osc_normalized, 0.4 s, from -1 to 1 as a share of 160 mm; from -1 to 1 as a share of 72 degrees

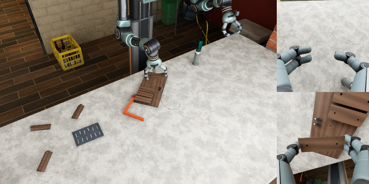R 452 -245 97, 0 19 -98, -53 -83 -16, 98, tips 0 -60 145, 12 55 146, -12 55 147. L 544 285 262, 69 -14 -71, -18 -98 2, 47, tips 0 33 129, 12 -32 130, -12 -31 131. Base. Camera 1256 -883 964, -60 38 -70, 53 85 0

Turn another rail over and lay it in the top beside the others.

[-0.094, -0.207, -0.168, -0.124, 0.019, -0.191, -0.31, 0.000, 0.000, 0.000, 0.000, 0.000, 0.000, 0.000, 0.000, 0.000, -0.001, 0.026, 0.000, 0.010, 0.002, 0.006, 0.25, 0.000, 0.000, 0.000, 0.000, 0.000, 0.000, 0.000, 0.000, 0.000, 0.000, 0.000, 0.000]
